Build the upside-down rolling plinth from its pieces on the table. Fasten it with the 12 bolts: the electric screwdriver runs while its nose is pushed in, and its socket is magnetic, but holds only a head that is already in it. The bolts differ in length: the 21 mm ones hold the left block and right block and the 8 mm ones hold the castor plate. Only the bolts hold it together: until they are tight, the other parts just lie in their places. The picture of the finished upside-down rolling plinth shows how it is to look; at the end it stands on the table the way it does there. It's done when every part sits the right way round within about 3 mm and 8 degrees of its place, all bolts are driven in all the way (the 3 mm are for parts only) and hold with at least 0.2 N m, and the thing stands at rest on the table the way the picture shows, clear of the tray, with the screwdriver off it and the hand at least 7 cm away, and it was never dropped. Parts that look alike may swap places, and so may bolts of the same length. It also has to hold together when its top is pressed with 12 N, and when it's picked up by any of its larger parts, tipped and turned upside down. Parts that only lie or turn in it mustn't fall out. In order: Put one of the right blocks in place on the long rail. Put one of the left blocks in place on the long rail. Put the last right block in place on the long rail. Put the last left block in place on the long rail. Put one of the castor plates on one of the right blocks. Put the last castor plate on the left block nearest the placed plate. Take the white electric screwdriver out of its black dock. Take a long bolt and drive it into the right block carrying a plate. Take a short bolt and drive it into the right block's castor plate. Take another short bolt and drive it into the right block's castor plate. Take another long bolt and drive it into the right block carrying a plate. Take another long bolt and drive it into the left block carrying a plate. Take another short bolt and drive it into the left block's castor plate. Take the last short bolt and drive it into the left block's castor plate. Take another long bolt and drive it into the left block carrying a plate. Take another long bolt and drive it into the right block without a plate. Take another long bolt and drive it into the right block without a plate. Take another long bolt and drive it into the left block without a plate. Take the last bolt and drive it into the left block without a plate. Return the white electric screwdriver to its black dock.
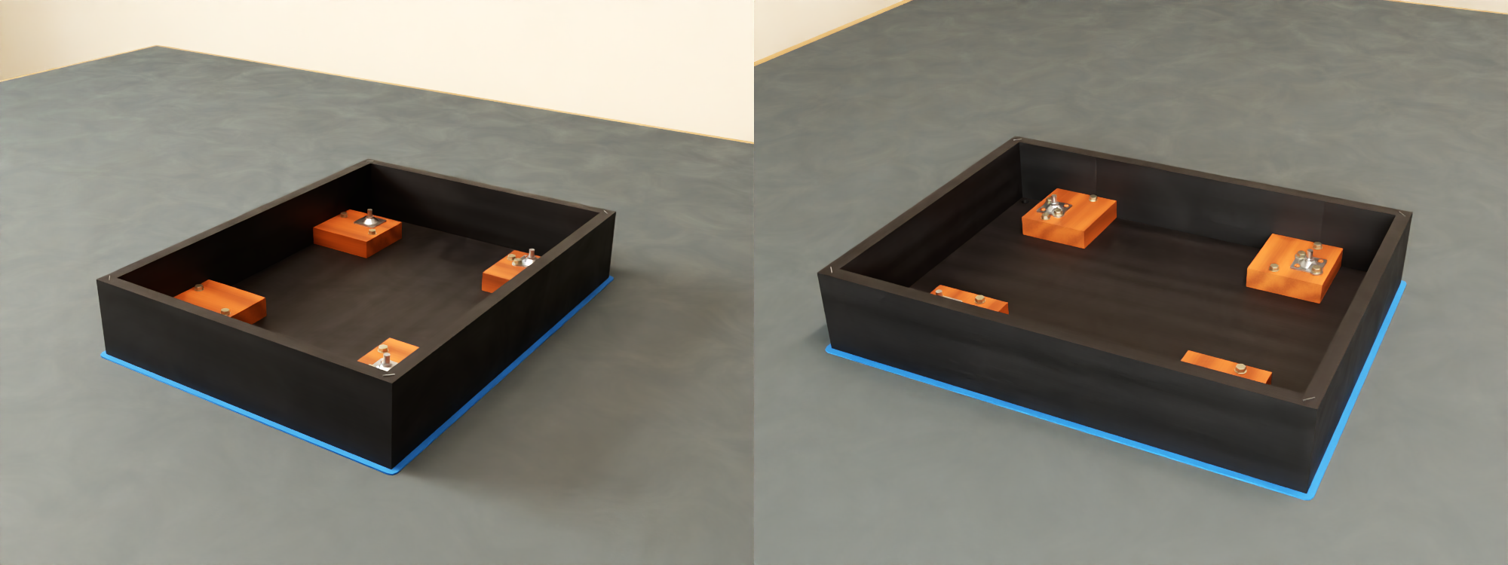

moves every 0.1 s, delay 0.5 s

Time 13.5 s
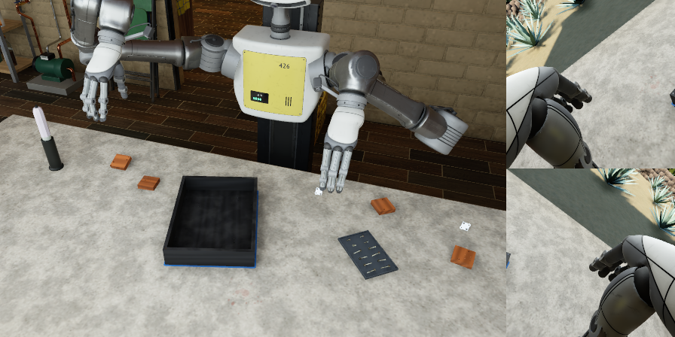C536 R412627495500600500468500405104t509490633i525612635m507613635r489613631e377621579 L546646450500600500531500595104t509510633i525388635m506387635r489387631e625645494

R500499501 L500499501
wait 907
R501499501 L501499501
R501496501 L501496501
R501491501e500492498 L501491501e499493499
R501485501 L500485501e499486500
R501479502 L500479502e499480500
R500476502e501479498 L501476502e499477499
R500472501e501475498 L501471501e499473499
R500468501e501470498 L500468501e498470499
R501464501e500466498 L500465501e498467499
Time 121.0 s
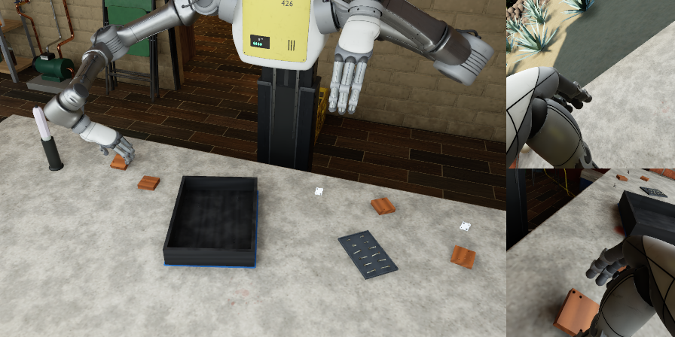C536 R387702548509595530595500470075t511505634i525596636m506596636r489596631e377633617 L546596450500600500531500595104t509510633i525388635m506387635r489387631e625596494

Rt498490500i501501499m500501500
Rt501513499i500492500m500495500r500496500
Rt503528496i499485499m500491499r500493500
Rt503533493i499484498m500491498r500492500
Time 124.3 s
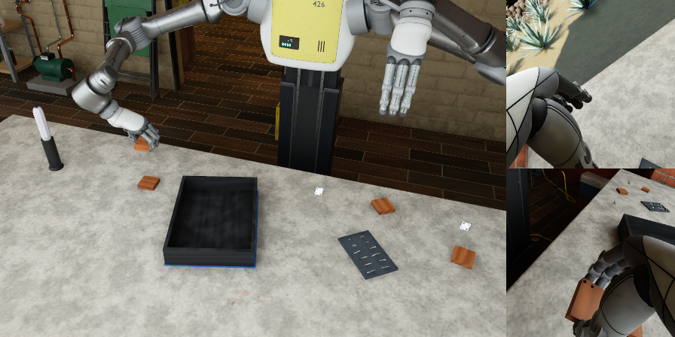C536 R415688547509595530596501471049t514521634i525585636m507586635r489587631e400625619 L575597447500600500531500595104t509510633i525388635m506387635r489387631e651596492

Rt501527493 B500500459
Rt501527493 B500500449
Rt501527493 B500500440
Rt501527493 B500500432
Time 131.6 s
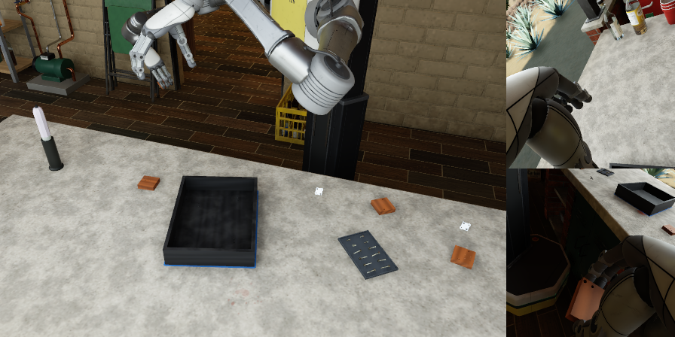C536 R409689666528595515546500411049t514521634i525585635m507587635r490588631e451625726 L451596483500600500589500545104t509510633i525388635m506387635r489387631e538596459

Rt498526493r499496500
Rt498526493
Rt498526493
Rt498526493
R503497494502502499500t498526493 L502502502499505499500i500501500m500501500r500501500e504495499
R505495485506506498500t498526493 L502506506498514497500e509490498
R508493473511511496500t498526493e489504489 L503510510497522495500t500497501i500501500r500502500
R510491461515516493500t498526493 L503513512496527494500t500499500i500501500r500501500e501502499
R511489454517519490500t498526494e480510478 L502515513495531494500t500498501i500502501r500502500
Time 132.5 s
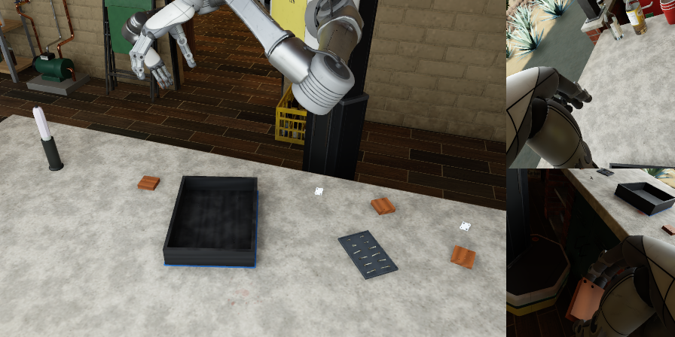C536 R409689666528595515546500411049t514521634i525585635m507587635r489588632e451625726 L451596483500600500589500545104t509510633i525388635m506387635r489387631e538596459

R510486451517520489500t498526494 L502511514494532494500t500494501i500505501m500503500r500502500e496503501
R511487450516521487500t498526493 L503512515494531495500t500489502i500508501m500504500
R512490450516522486500t498526493 L504515516493531496500t500483503i500511502m500506501r500502500
R511489451515521485500t498526493 L504513515492532497500t500482502i499509501m500505500
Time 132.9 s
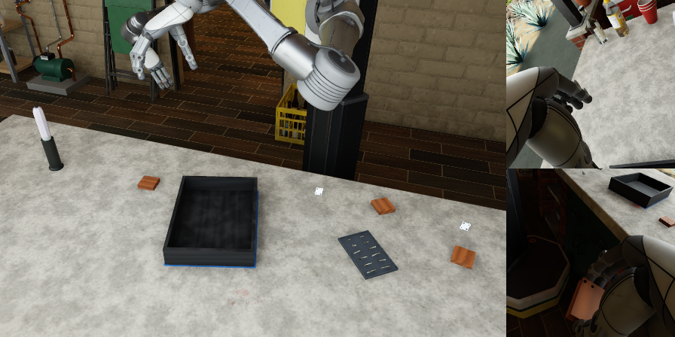C536 R412687658535591522536509407048t514521634i525585635m507587635r489588632e447626722 L452600486505600495597496523104t509509633i525389635m506388635r489388631e540594458

R511489451513521483500t498526493r501496499 L505514515492532498500t499481501i499510501m500506500r500502500
R511489451511521482500t498526493 L505514514492531498500t498490499i500505500
R512490452510522482500t498526493 L505514514492531499500t498495498i500504499m500503500r500502500
R512490454509522481500t498526493 L505514514492531501500t497521497i501488498m500497500
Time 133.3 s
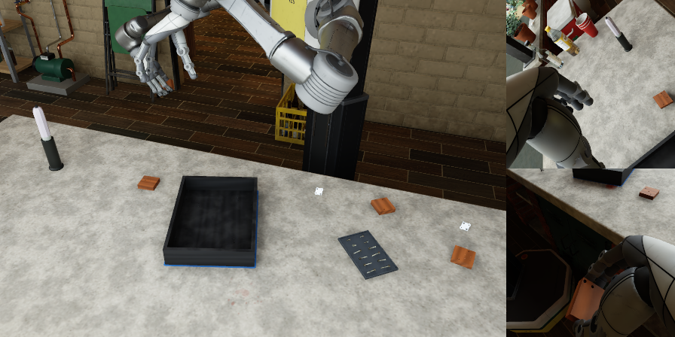C536 R417681637558576530511529405049t514521634i525585635m507587635r489588632e438629710 L452606491509598482597487478091t510501635i525396636m506391635r489390631e539596458

R513489455508521480500t498526494m499492499 L506514514492531502500t497521497i501489498m500497500r500502500
R513489455506521479500t498526494 L506514514492531503500m500498500
R513489454504522479500t498526493 L506515514492532504500
R513490454502522479500t498526493 L506515513492531504500t500499500i500501500r500502500
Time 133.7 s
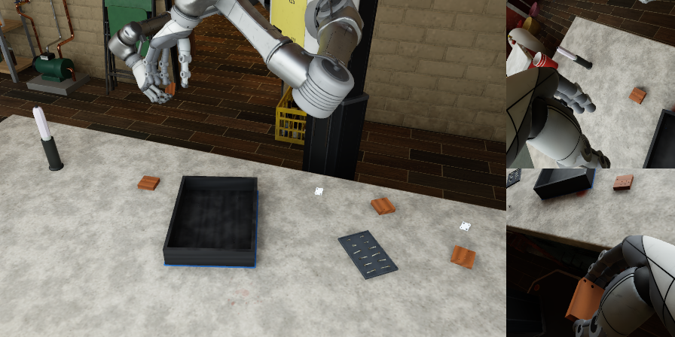C536 R423676616583552521492547412048t514521634i525585635m507587635r490588631e432633697 L452612496500594467576479438063t513482637i524407637m506398635r489392631e538598459

R513490454501522479500t498526493e507516489 L507515512493531505500t500499500i500501500r500501500
R514489455499522479500t498526493 L507515512494531506500t500498500r500502500
R516489456497522478500t498526493 L506516511495531507500t500494501i500503501m500502500r500503500
R516490457496522478500t498526493 L506516511496531507500t500488501i499507501m500504500
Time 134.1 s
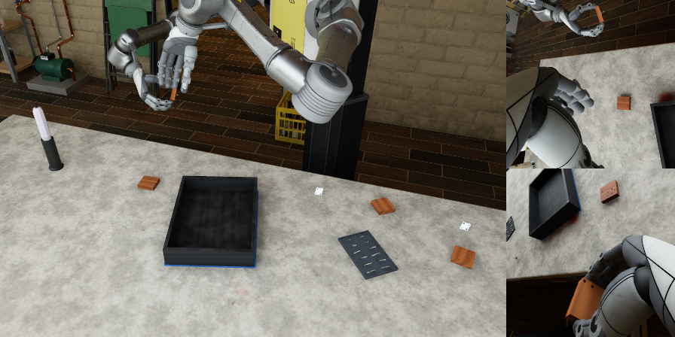C536 R428670595597523497483560422049t514521634i525585635m506586635r490587631e432638689 L453618502479589460541471414090t510502634i525396635m506395635r489394631e539602459

R516489457494522479500t498526493r499497500 L505514511497532508500t501481501i499511501m500506500r500502500
R516489457493522480500t498526493 L505514511497532508500t500482500i499510500m500506500r500501500e507518502
R515490458492521481500t498526493 L505515510498531508500t499507499i500495499m500500499
R513492464492518484500t498526493 L504515510499531509500t498512499i501494499m500500499r500502500
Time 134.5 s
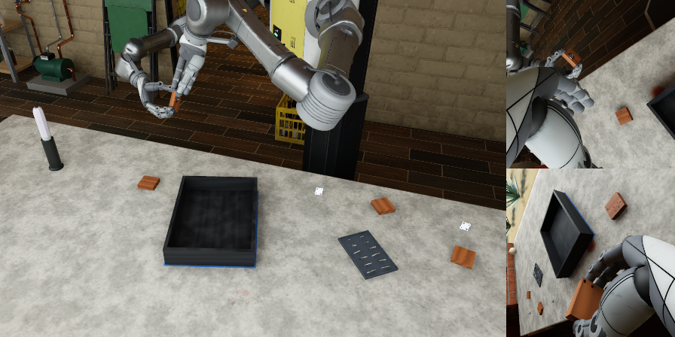C536 R433665573594493467480567428048t514521634i525585635m506587635r490587631e436647685 L454625508454582467501463407088t510500634i525397635m506396635r489396631e542607459

R510493474493515488500t498526493e515518489 L504515509500532509500t499509499i501499499m500504500r500507500
R507496485496510492500t498526493 L504515509501532509500t499504499i500500499m500502500r500503500
Rt497526493 L502515510502531508500i500501500m500501501
R501499501t497526493 L501515510503531508500t500502500i500499500r500499500
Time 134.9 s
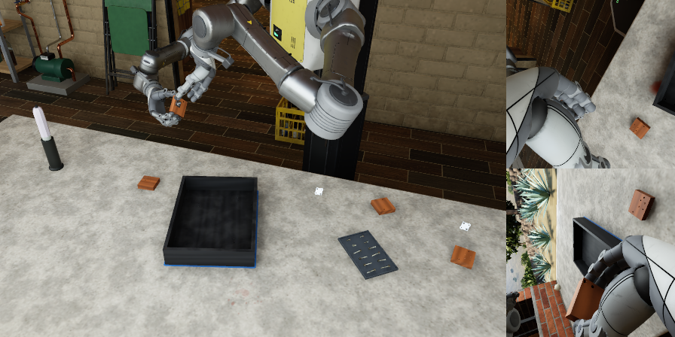C536 R439659553574463444479567429048t514521634i525585635m506587635r489588631e444659681 L455631513434575490464457417060t513482635i524409636m506402635r489399631e546614460

Rt497526493 L501515510504531508500t500499500m500501500
Rt497526493 L501514510505529507500t500499500m500501500r500501500
Rt497526493 L501512509504524505500
Rt497526493 L500507507503516503500
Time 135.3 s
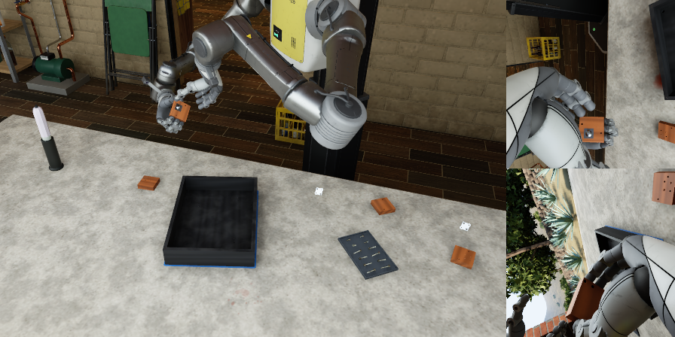C536 R442656542556448436477565427048t514521634i525585635m506587635r489588631e448664678 L457638518428565523436451441074t511494634i525404635m506404635r489403631e549621461

Rt497526493 L500502504501507501500
Rt497526493
Rt497526493
Rt497526493
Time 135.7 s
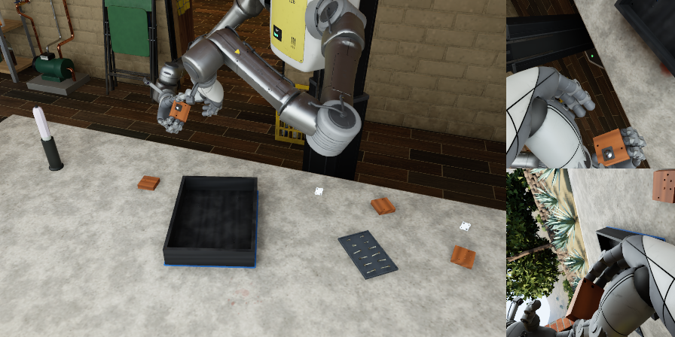C536 R442656543556448436477565427048t514521634i525585635m506587635r489588631e448663678 L457644524439555557422446469074t511494634i525403635m506404635r489403631e545627464

Rt497526493
Rt497526493
Rt497526493
Rt496526493
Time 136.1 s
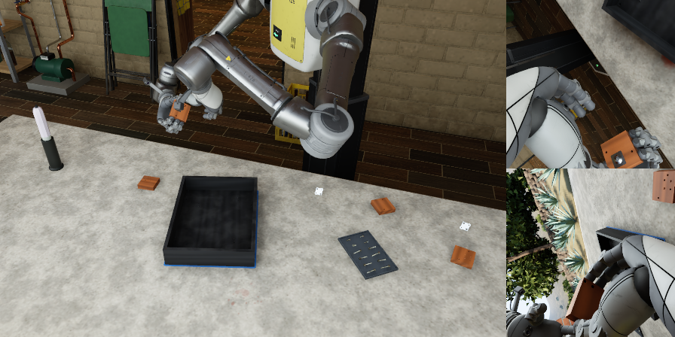C536 R442656543556448436477565427048t514521634i525585635m506587635r489588631e448663678 L457645525445553564420445476074t511494634i525403635m506404635r489403631e544628465

Rt496526493
Rt496526493
Rt496526493
Rt496526493
Rt496526493
Rt496526493
Rt496526493
Rt496526493r501496500
Rt496526493
Rt496526493
Rt496526493
Rt496526493
Rt496526493m500492498
Rt495526493
Rt495526493
Rt495526493
Rt495526493
Rt495526493
Rt495526493r499496500
Rt495526493
Rt495526493
Rt495526493
Rt495526493
Rt495526493
Rt495526493
Rt495526493
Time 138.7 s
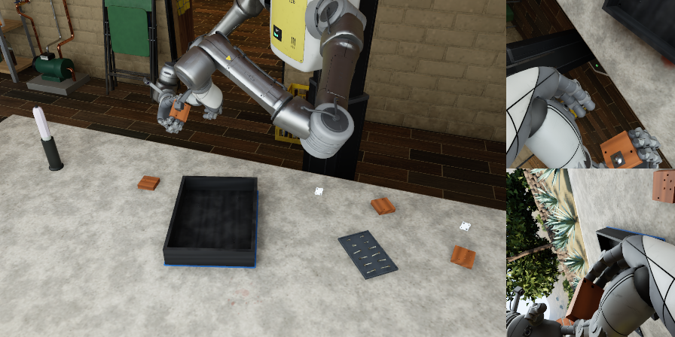C536 R442656543556448436477565427048t514521634i525585635m506586635r489587632e448663678 L457645525444553564420445476074t511494634i525403635m506404635r489403631e544628464

Rt495526493i500485498
Rt495526493
Rt495526493
Rt495526493
Rt495526493
Rt495526493
Rt495526493 L499501503
Rt495526493r501496499 L494505508499501501500
Rt495526493 L488509514
R500499501t495526493 L483514519498501501500
Rt495526493m500493499 L481516521498501502500t500499500i500502500r500502500
Rt495526493 L484515520t500494500i500504500m500502499
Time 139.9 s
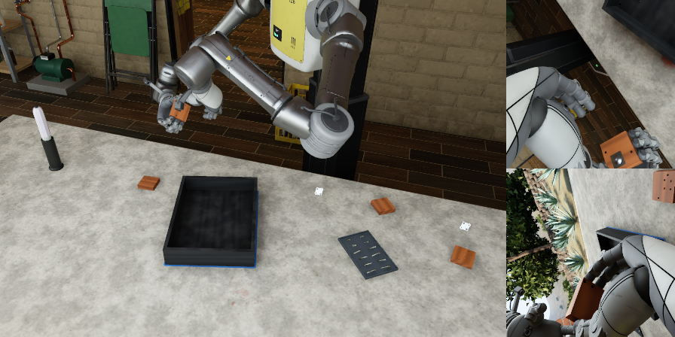C536 R442656543556448436477565427048t514521634i526585635m506586635r489587632e448663678 L457645525444553564420445476074t511494634i525403635m506404635r489403631e543628465

Rt495526493 L487513517499500501500t501487500i500508501m500504500r500504500
Rt495526493r499497500 L490510513t501478498i499513500m500507499
Rt495526493 L493506510t501476497i499514499m500509499
Rt495526493 L497502505t499508500i500496499m500501500
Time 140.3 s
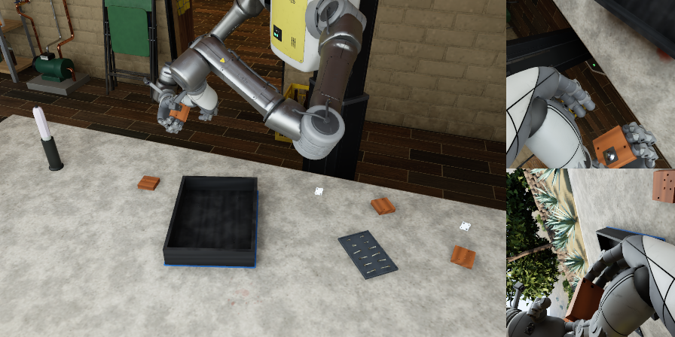C536 R441656543556448435477565427048t514521634i526585635m507586635r490587631e448663678 L451650531445554564420444479074t511494634i525404635m506404635r489403631e536632469

Rt495526493 Lt498514501i501492500m500497501
Rt495526493 Lt499506501i501499500m500500501r500502500
Rt495526493 Lt500501500i500501500m500506500r500505500
Rt495526493 Lt500499500i499500500m500510500r500508500
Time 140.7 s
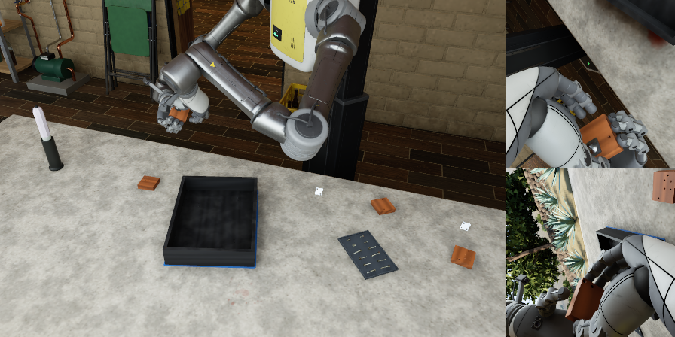C536 R441656543556448436477565427048t514521634i526585635m507587635r489588631e448663678 L445655538444554564421442479050t514479633i524415636m506410635r489407631e531636472

Rt495526493 Li500498500m500511500r500510500
Rt495526493 Lt501491499i500506500m500500499r500505500
Rt495526493r500496500 Lt501479497i500513499m500501499r500502500
Rt495526493 Lt502471494i499517498m500504498r500504500
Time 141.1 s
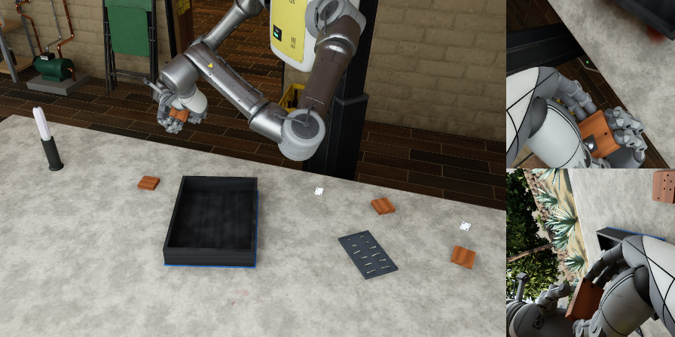C536 R441656543556448436477565427048t514521634i526585635m507587635r489588631e448663678 L445656538444554563421442479060t512487634i525411635m506411635r489409631e530636472

Rt495526493i498485497 Lt501477495m500507498r500505499
Rt495526493 Lt502475495i499515498m500511498
Rt495526493 Lt501475494r500506499
Rt495526493 Lt501475494
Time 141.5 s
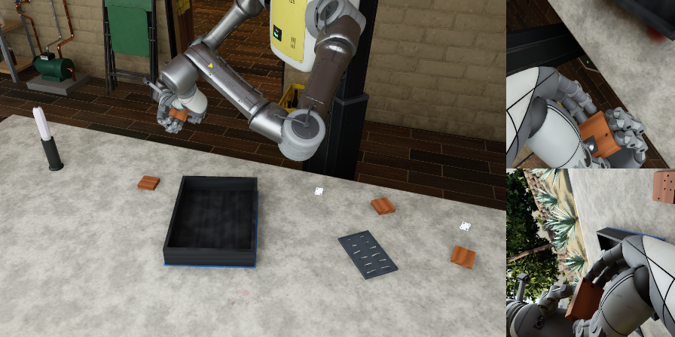C536 R441656543556448436477565427048t514521634i526585635m507587635r489588631e448663678 L445656538444554563421442479051t513482634i525414635m506417635r489417631e530636472

Rt495526493i499485498 Lt501474494m500509498
Rt495526493 Lt501474494
Rt495526493 Lt501474494
Rt495526493 Lt501474494
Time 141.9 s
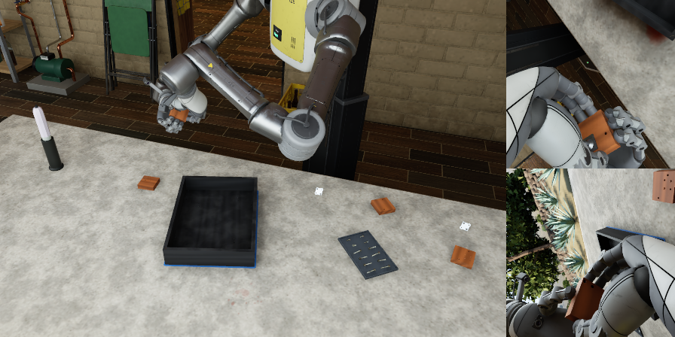C536 R441656543556448436477565427048t514521634i526585635m507587635r489588632e448663678 L445656538444554563421442479046t514480634i525418635m507417635r489417631e530636472

Rt495526493 Lt501474494
Rt495526493 Lt501474494
Rt495526493 Lt501474494
Rt495526493 Lt501474494
Rt495526493 Lt501474494
Rt495526493 Lt501474494
Rt495525493 Lt501474494
Rt495525493 Lt501474494
Rt495525493 Lt501474494
Rt495525493 Lt501474494
Rt496519496i499489499m500494499r500497500 Lt501474494
Rt498507499i500496500m500498500r500499500 Lt501474494
Rt500499500i500501500m500501500r500501500 Lt501474494
Lt501474494
Ri500501500m500501500r500501500 Lt501474494
Rt500499500i500501500m500501500r500501500 Lt501474494
Rt500497500i500503500m500503500r500503500 Lt501474494
Rt499491500i500507500m500506500r500506500 Lt500474494
Rt498489500i499509500m500509500r500509500 Lt500474494
Ri499505500m500506500r500506500 Lt500474494
Ri499501500m500502500r500502500 Lt500474494
Rm499498500r500499500 Lt500474494
R500500502t500498500i500501500m499499500r500500499 Lt500474494
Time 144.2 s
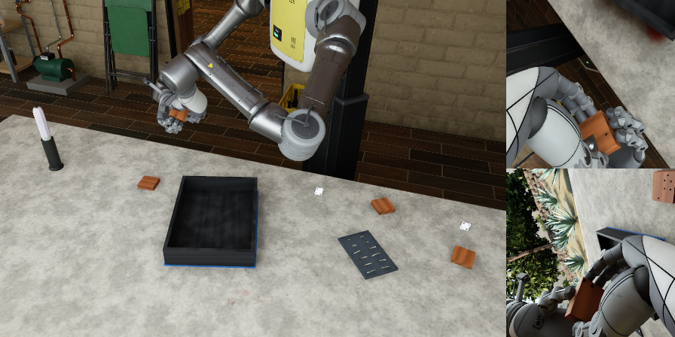C536 R441656543556448436477565427056t513518634i526589635m507590636r489591632e448663678 L445656538444554563421442479046t514480634i525418635m507417635r489417631e530636472

R496505507i500501500r500499500 Lt500474494
R490511514500500501500t500498500m500501500 Lt500474493
R482514519500499505500t499497500i500502500m500503500r500502500 Lt500474493
R477515521501496510500 L502499500t500474494
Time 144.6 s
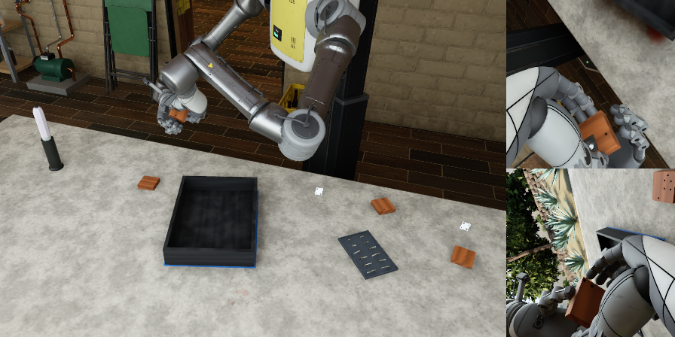C536 R441656543556448436477565427072t512508634i525595636m507596636r489597632e448663678 L445656538444554563421442479046t514480634i525418635m507417635r489417631e530636472

R478510512503493518500i500502500 L506495495t500474494
R481503502504491525500 L512490488500499500500t500474494
R485498496504489529500 L521489477498496498500t500474494
R487497495505489530500 L526491469496492496500t500474494
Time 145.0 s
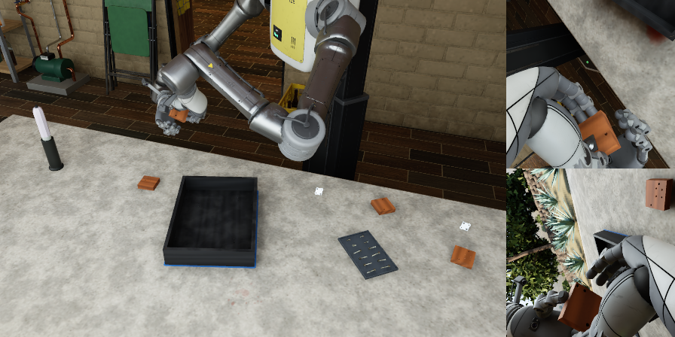C536 R437661548558450436475564428075t511505634i525597636m506597636r489597632e451665680 L445656538444554563421442479046t514480634i525418635m507417635r489417631e530636472

R489496494505489531500 L526501464493485493500t500474494
R489496494505490531500 L524511462492479489500t500474494
R489496495505490530500 L522517461491476487500t500474494
R489497495505489530500e478470485 L521519462492476486500t500474493
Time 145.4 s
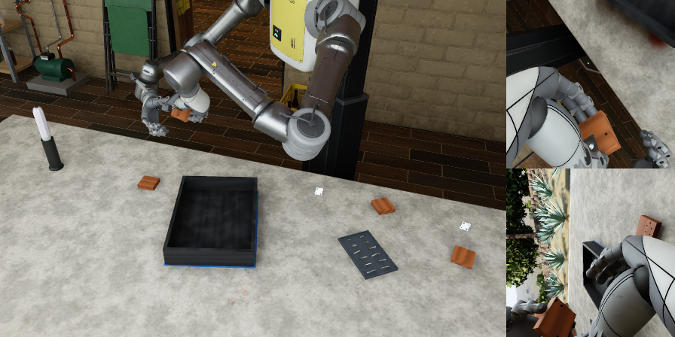C536 R429665550578475442464558427079t511504634i525598636m506599636r489599631e443658676 L449653533443555561421443478046t514480634i525418635m507417635r489417631e536633469

R490497495505489530500 L520519462493476486500t500474493
R491497495505490530500 L519518462494476485500t500474494
R492497495505490530500 L521518463496476485500t500474494
R492497496505489530500 L521518464497476484500t500474494
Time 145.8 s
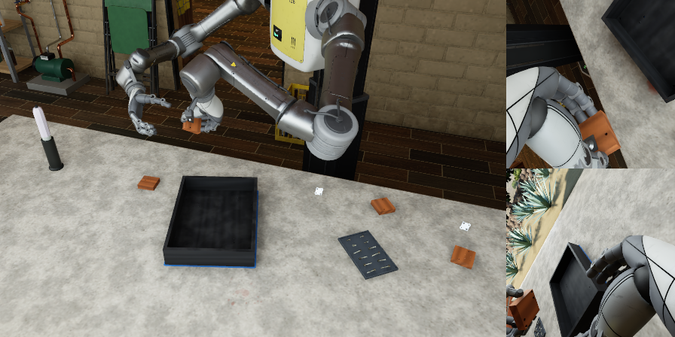C536 R425665549588512453454546424079t511504634i525598636m506599636r489599631e435650672 L458656518438567542421449464046t514480634i525418635m507417635r489418631e547629464

R492498496505489530500 L521518462498476484500t499474494
R492499496505490530500 L519518460500476484500t499474494
R493499496504490530500 L519518459501476484500t499474494
R494499496504489530500 L519518459502476485500t499474493
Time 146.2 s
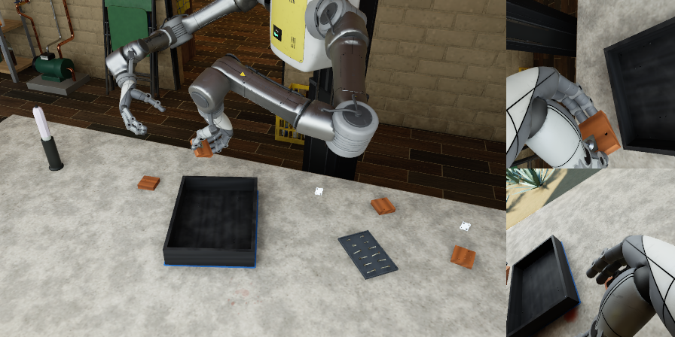C536 R420666546577557471449529419079t511504634i525598636m506599636r489599631e425636665 L468667497446584510431463438046t514480634i525418635m507417635r489418631e559624461

R494500496505489530500 L519519460504476485500t499474493
R494500496505490529500 L519520459505476486500t499474493
R495501497504491525500 L518521459506476487500t499474494
R496501498503493520500 L516521462506478488500t499474494
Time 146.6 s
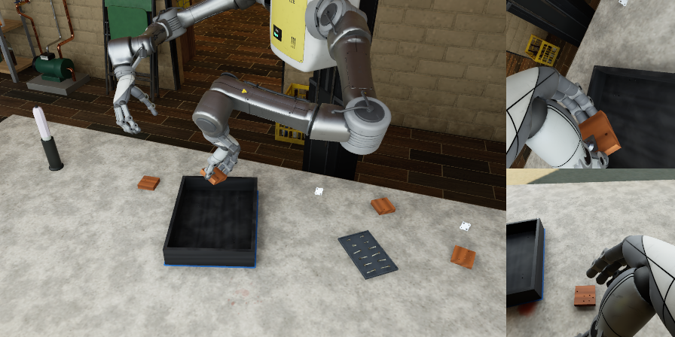C536 R415667545548587487453513413079t511504634i525598636m506599636r489599631e421628661 L477676479467594495450478416046t514480634i525418635m507417635r489418631e564621460

R499501499501496511500 L512524473505484491500t499474494
R500500501500498504500 L509528485503490494500t499474494
L506529494t499474494
L503527500t499474494
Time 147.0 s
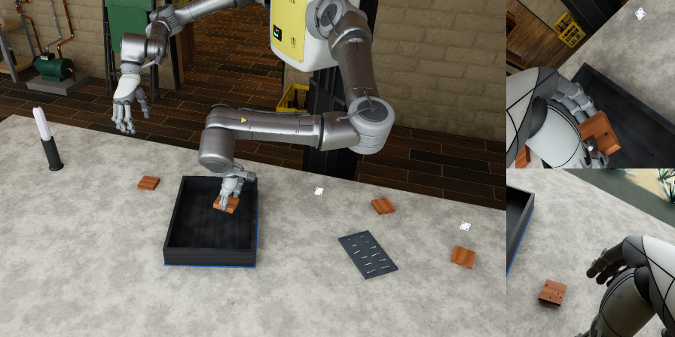C536 R410668543510600498464502407079t511504634i525598636m506599636r489599631e420625656 L486685460490599496480494402046t514480634i525418635m507417635r489418631e566622460

L502524502t499474494
L502520501t499474493
L501511501t499474493
Lt499474494
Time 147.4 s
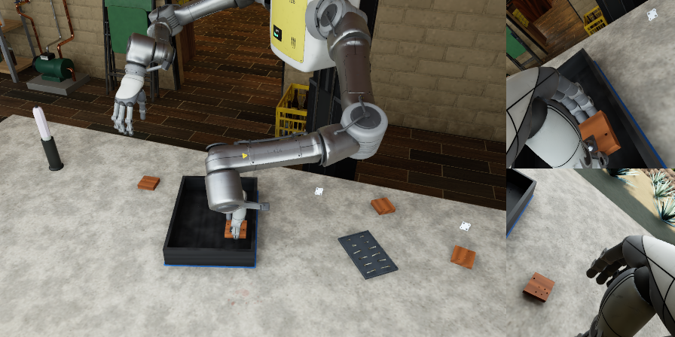C536 R409669543499600500468499405079t511504634i525598636m506599636r489599631e420625656 L491697452500600501496501400046t514480634i525418635m507418635r489418631e562627462

Lt499474494
Lt499474494
Lt499474494
Lt499474494
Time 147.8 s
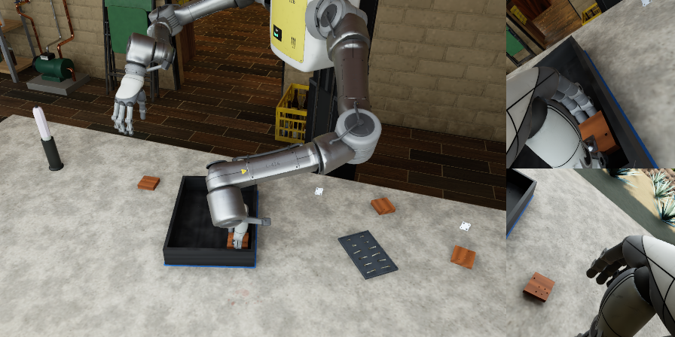C536 R409669543499600500468499405079t511504634i525598636m506599636r489599631e420625656 L491706452500600501496501400046t514480634i525418635m507418635r489418631e561631464

Lt499474494
Lt499474494
Lt499474493
Lt498474493
Lt498474494
Lt498474494
Lt498474494
Lt498474494
Lt498474494
Lt498474493
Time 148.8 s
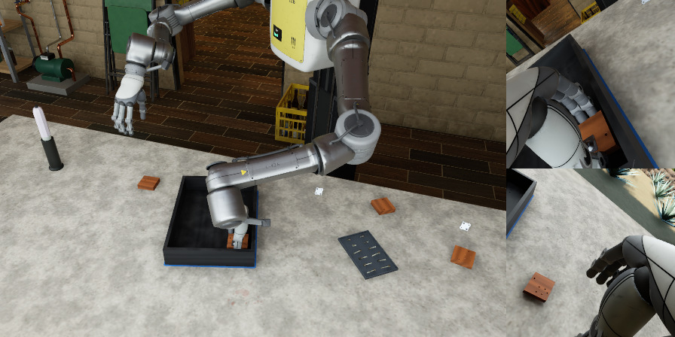C536 R409669543500600499468499405079t511504634i525598636m506599636r489599631e420625656 L491706452500600500496500400046t514480634i525418635m507418635r489418631e561631464

Lt498474493
Lt498474494
Lt498474494
Lt498474494
Lt498474494
Lt498474494
Lt498474493
Lt498474493
Lt498474494
Lt498474494
Lt498474494
Lt498474494
Lt498474494
Lt498474493
Lt498474493
Lt498474494
Lt497474494
Lt497474494
Lt497474494
Lt497474493
Lt497474493
Lt497474493
Lt497474494r501505499
Lt497474494
Lt497474494
Lt497474494r500504500
Lt497474494
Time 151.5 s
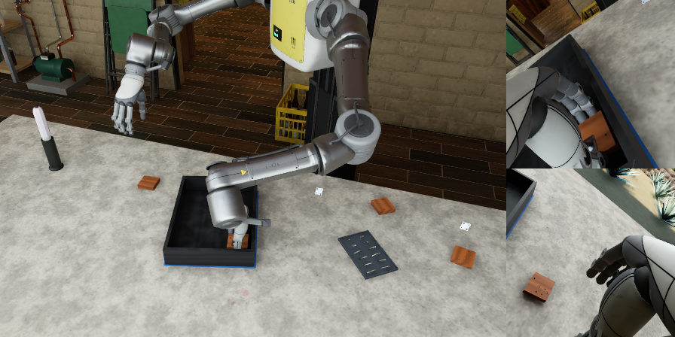C536 R409669543500600499468499405079t511504634i525598636m506599636r489599631e420625656 L491706452500600500496500400046t514480634i525418635m507418635r489418631e561631464

Lt497474493
Lt497474493m499508498
Lt497474494r500505499
Lt497474494
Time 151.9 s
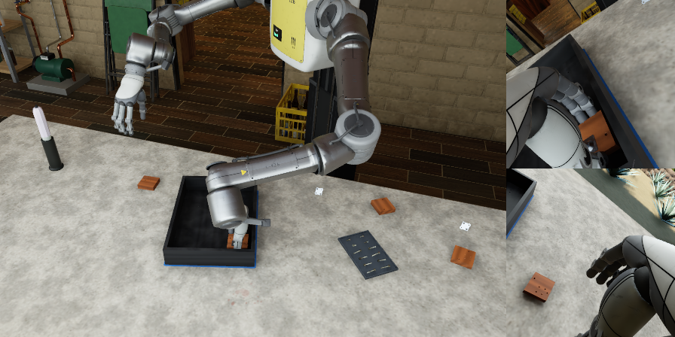C536 R409669543500600499468499405079t511504634i525598636m506599636r489599631e420625656 L491706452500600500496500400046t514480634i525418635m507418635r490418631e561631464

Lt497474494i499514497
Lt497474494
Lt497474494
Lt497474493r500504500
Lt497474493
Lt497474494
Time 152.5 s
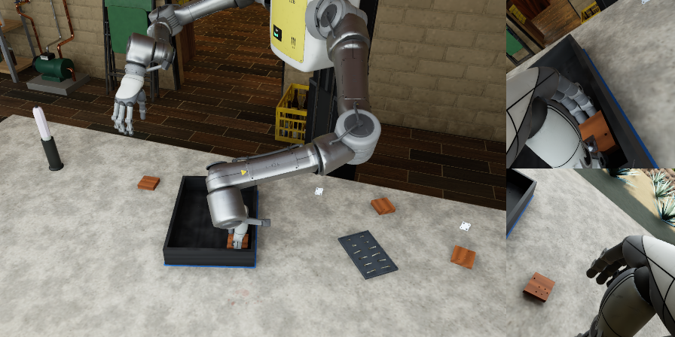C536 R409669543500600499468499405079t511504634i525598636m506599636r489599631e420625656 L491706452500600500496500400046t514480634i525418635m506418635r490419631e561631464

Lt497474494
Lt497474494r500505499
Lt497474494
Lt497474494
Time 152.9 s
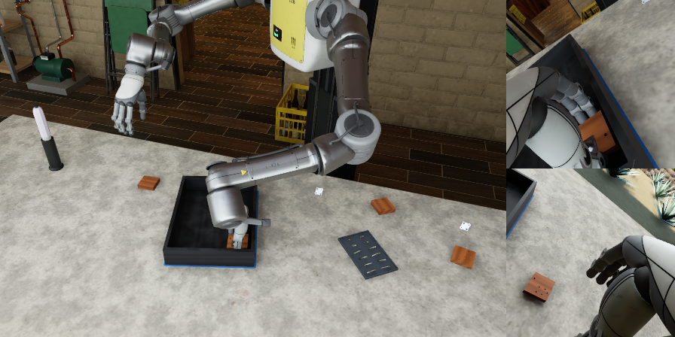C536 R409669543500600499468499405079t511504634i525598636m506599636r489599631e420625656 L491706452500600500496500400046t514480634i525418635m506418635r490419631e561631464

Lt497474494r500504499
Lt497474494
Lt497474493
Lt497474493
L503499502500499500500t497474493
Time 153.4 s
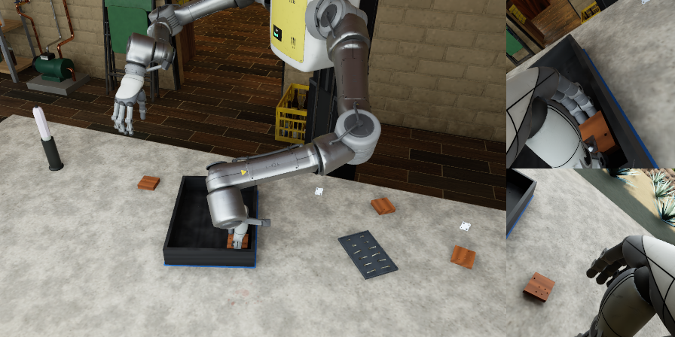C536 R409669543500600499468499405079t511504634i525598636m506599636r489599631e420625656 L491706452500600500496500400046t514480634i525419635m506418635r490419631e561631464

L507499502t497474493
L508500502500499500500t496474494m500508498
L505503502t496474494
L503504501t498485498i500508499m500505499r500501500
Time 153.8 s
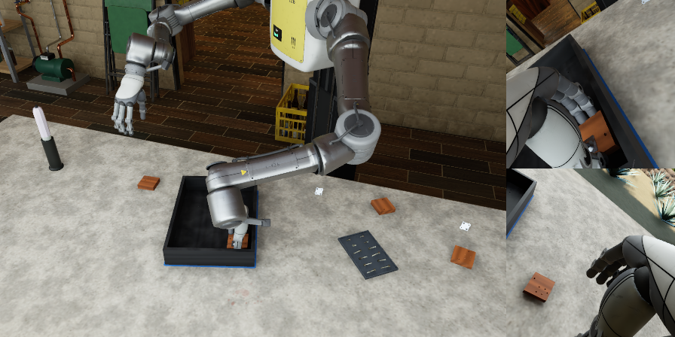C536 R409669543500600499468499405079t511504634i525598636m506599636r489599631e420625656 L491706452500600500496500400046t514480634i525418635m506418635r490421631e561631464

L501503501t500499500i500501500m500501500r500500501
Lt500500499i500499500m500499500r500499501
Lt500500499r500498501
Li500499500m500499500r500497501
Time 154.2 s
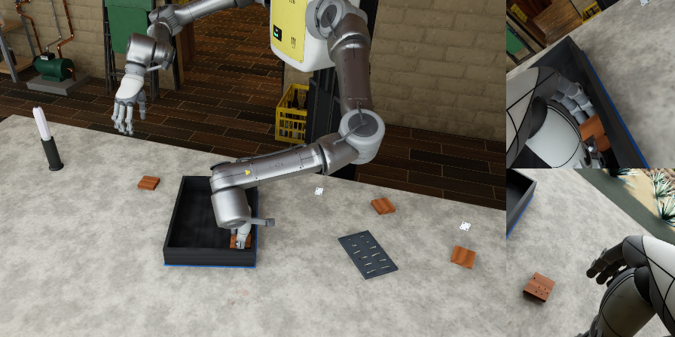C536 R409669543499600499468499405079t511504634i525598636m506599636r489599631e420625656 L494707452500600500497500400046t514480634i525418635m506418635r490421630e564631464

Lt500500501i500499500m500499500r500497501
Lt499503500i500496500m500495500r500493501
Lt499504500i500496500m500496500r500493501
Lt500503500i500498500m500498500r500493501
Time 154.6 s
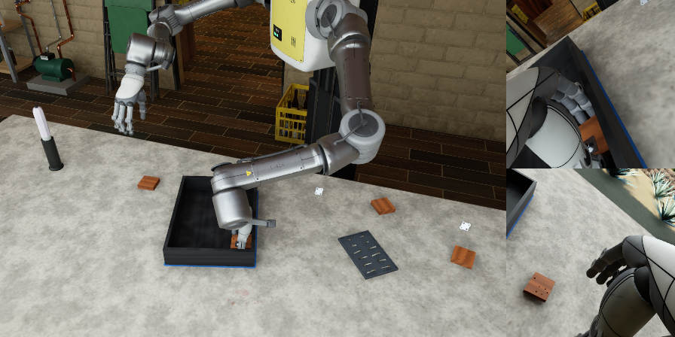C536 R409669543499600499468499405079t511504634i525598636m506599636r489599631e420625655 L494707452499600501497501400050t513482633i525417635m506416635r490421630e564632464

hold
Lr499498500
hold
R501499501 Lr499500500
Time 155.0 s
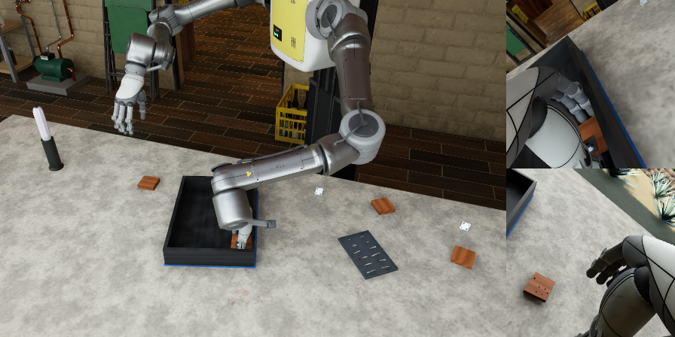C536 R409669543500600500468499405079t511504634i525598636m506599636r489599631e420625655 L494708452500600501497501400056t513485633i525413635m506412635r490415631e563632464

hold
hold
hold
hold
